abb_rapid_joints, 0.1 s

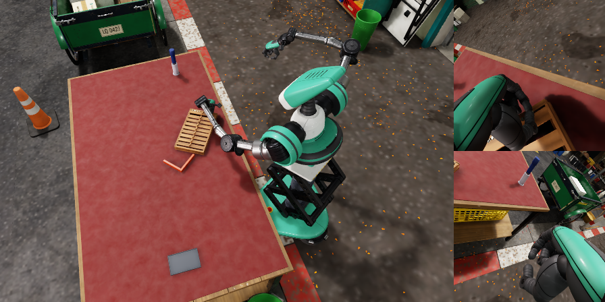R joints -13 110 28 104 103 -53 9, 540 -349 263, 0 0 -100, 97 26 0, 2, tips 18 34 106, 18 59 108, 6 43 74, -10 40 66, -21 39 59. L joints 66 11 -36 52 60 -74 -44, 651 74 32, -6 3 -100, -45 89 5, 0, tips 18 -39 106, 19 -52 107, 7 -43 71, -10 -40 63, -22 -39 57. Torso joints 202. Base. Camera -342 995 1579, 39 -41 -83, -74 -67 -2
T_ROB_R: MoveAbsJ [-12.9,110.2,28.5,103.7,103.4,-52.8,9.4], vmax, fine, tool0;
T_ROB_R: g_MoveTo 2.0;
T_ROB_R: Set_thumb [17.6,34.1,106.4];
T_ROB_R: Set_index [18.2,59.3,107.6];
T_ROB_R: Set_middle [6.2,43.1,73.6];
T_ROB_R: Set_ring [-9.9,40.2,66.2];
T_ROB_R: Set_little [-21.5,38.9,59.2];
T_ROB_L: MoveAbsJ [65.8,11.4,-36.0,51.8,60.4,-74.3,-44.3], vmax, fine, tool0;
T_ROB_L: g_MoveTo 0.0;
T_ROB_L: Set_thumb [17.7,-38.7,105.8];
T_ROB_L: Set_index [19.1,-51.9,107.4];
T_ROB_L: Set_middle [6.7,-43.2,71.3];
T_ROB_L: Set_ring [-10.1,-40.1,63.1];
T_ROB_L: Set_little [-21.5,-39.1,57.4];
Set_torso [202.2];
Set_base [0.0,0.0,0.0];

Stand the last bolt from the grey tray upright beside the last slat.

T_ROB_R: g_MoveTo 1.8;
T_ROB_R: Set_thumb [17.7,34.9,106.1];
T_ROB_R: Set_middle [6.2,43.1,73.3];
T_ROB_R: Set_little [-21.4,38.9,58.8];
T_ROB_L: MoveAbsJ [65.8,11.3,-36.0,51.6,60.4,-74.1,-44.5], vmax, fine, tool0;
T_ROB_L: Set_thumb [17.8,-39.0,105.7];
T_ROB_L: Set_index [19.1,-52.1,107.9];
T_ROB_L: Set_middle [6.5,-43.1,71.8];
T_ROB_L: Set_ring [-10.2,-40.2,62.8];
T_ROB_L: Set_little [-21.2,-39.1,57.5];
Set_base [0.1,0.0,0.0];
